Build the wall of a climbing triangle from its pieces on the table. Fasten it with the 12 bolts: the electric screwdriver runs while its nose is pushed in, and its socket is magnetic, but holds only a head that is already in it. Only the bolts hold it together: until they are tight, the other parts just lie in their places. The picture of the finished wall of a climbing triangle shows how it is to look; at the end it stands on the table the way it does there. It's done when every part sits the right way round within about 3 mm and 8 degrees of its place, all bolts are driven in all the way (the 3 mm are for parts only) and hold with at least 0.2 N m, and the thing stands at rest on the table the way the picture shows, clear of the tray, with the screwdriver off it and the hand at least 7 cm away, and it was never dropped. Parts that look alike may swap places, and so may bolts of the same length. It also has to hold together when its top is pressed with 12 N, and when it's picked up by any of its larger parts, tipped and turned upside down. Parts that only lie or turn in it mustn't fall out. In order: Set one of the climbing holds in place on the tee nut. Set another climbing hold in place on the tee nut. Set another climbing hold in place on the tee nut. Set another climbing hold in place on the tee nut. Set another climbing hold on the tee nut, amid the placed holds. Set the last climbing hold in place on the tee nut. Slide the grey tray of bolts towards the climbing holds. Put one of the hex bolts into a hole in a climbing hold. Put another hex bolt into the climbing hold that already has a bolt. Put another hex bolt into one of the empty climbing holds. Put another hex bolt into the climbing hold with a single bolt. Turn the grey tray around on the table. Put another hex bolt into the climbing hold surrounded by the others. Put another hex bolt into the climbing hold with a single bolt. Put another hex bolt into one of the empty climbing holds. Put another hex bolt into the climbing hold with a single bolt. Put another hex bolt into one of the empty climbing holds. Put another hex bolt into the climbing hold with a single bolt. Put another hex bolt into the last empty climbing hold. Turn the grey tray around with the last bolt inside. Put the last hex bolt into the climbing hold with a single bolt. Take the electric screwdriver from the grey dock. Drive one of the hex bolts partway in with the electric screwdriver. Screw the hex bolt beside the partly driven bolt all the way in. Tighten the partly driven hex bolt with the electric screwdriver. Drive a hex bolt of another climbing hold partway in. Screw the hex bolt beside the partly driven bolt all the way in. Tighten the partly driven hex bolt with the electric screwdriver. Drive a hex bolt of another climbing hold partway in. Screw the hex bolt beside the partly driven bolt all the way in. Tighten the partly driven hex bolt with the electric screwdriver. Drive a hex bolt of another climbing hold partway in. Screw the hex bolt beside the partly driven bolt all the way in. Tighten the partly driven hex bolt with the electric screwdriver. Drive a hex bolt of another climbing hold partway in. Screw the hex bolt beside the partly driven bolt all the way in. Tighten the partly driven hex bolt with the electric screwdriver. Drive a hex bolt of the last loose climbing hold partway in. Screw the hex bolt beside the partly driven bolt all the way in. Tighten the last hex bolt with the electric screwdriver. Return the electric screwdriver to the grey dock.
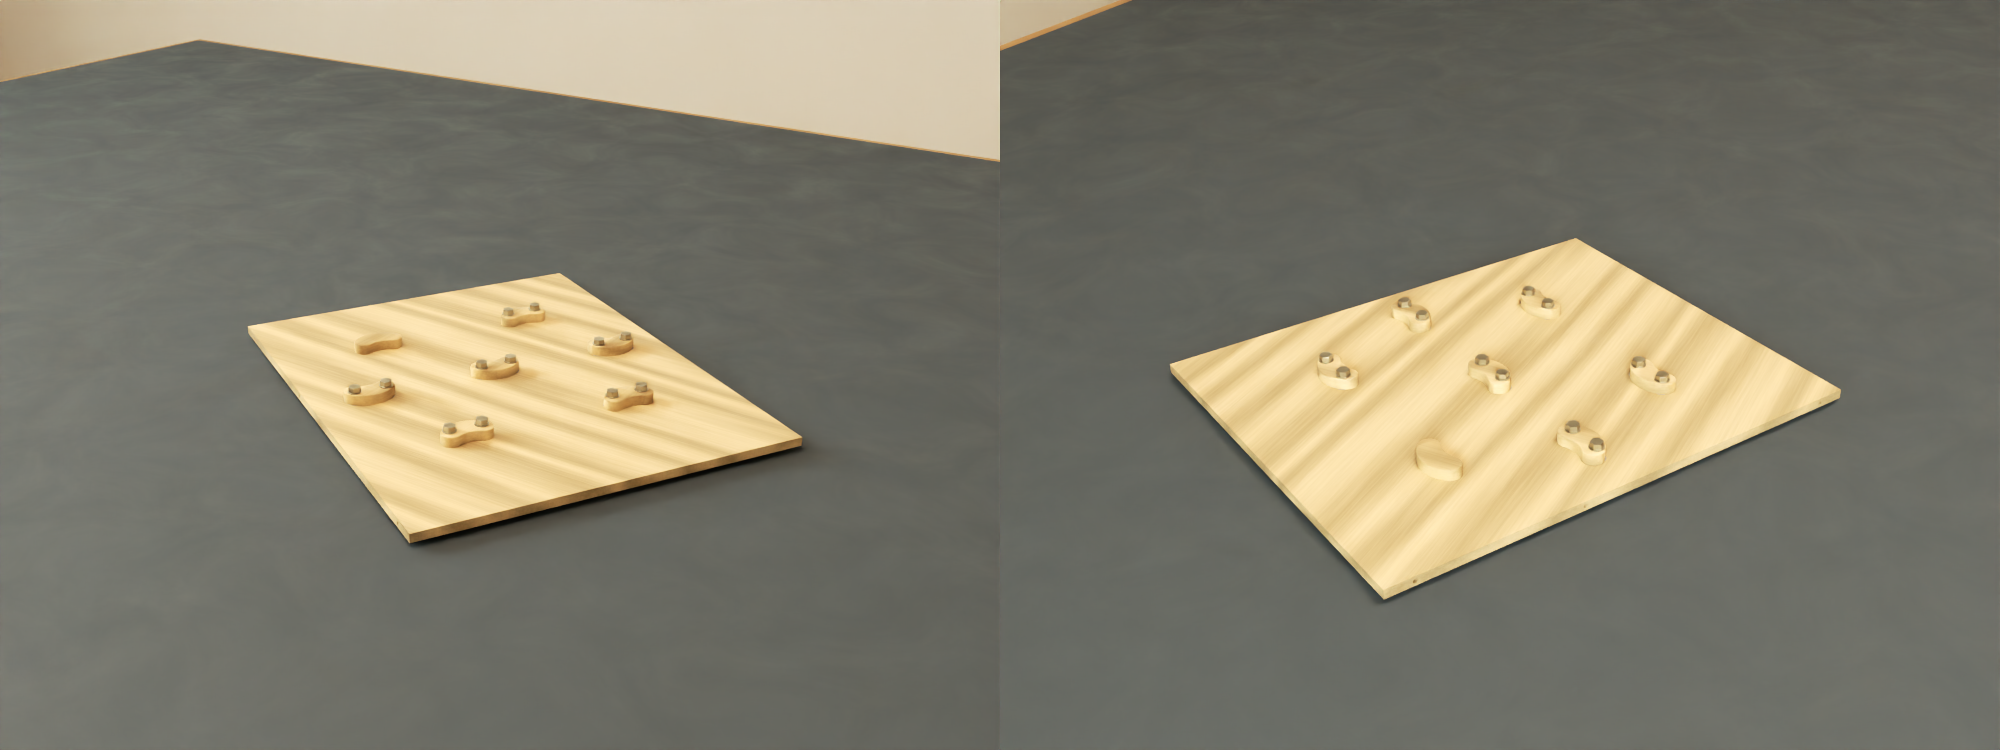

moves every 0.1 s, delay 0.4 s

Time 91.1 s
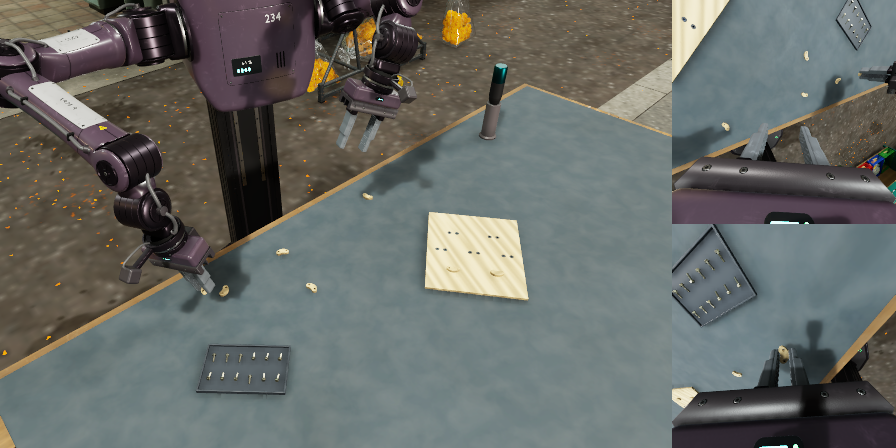C540 R440680421530594515413521544013e364592457 L506644480461590482418457462045e566564560

R537485517517509482500e500514500 L496507479490500519500
R537485517518508483500 L496506479490500520500
R537485518519508483500 L496506480491500520500
R537486518520507484500 L496508480491500520500
R537485516520506484500 L496507480490500519500
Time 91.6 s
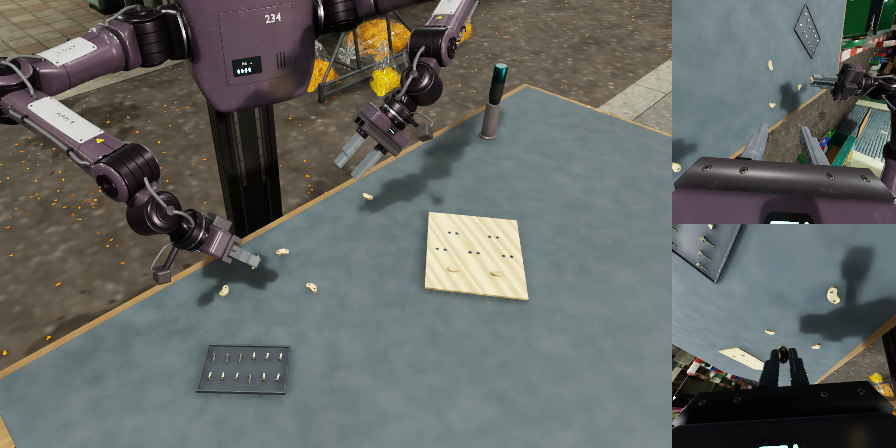C540 R463672432566568531436530571013e360601459 L503650466429563467443422474045e574584561

R537485515520505484500 L497507482491500519500
R536485516520504484500 L497506483491500518500
R532485515519503485500 L498505485492500516500
R527485513517502487500 L499504488493500514500
R520489510513502490500e512522500 L499503491495499511500
